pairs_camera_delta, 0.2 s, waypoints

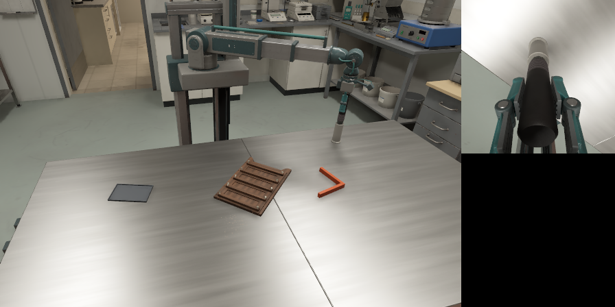R 525 -215 1412, 0 84 55, -49 48 -73, 31. Base. Camera 773, 0 -84 -55

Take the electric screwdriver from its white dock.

position x=+0 y=-69 z=-44 rotation rx=+0.5 ry=-0.7 rz=-0.2 grip=-31 | base forward=+0 left=-1 turn_left=+0.0
